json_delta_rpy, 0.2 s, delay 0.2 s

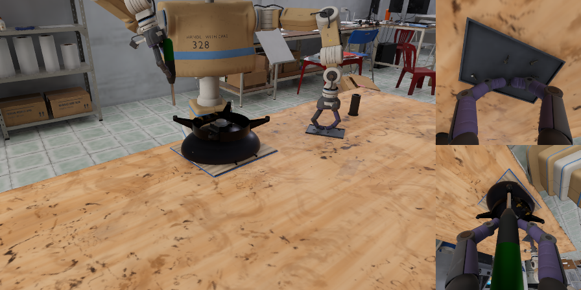R 417 -253 288, 16 33 -93, -90 43 0, 27, tips 0 -22 146, 0 22 146. L 441 375 3, 0 0 -100, -28 -96 0, 7, tips 0 12 131, 0 -12 132. Base. Camera 1518 -424 542, -86 26 -43, 30 96 0

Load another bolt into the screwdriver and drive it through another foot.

{"right": {"grip": 0.10}, "left": {"position": {"x": -0.9, "y": -0.3, "z": -0.6}, "grip": 0.05, "index": {"index_x": 0.0, "index_y": 0.9, "index_z": -0.1}}}
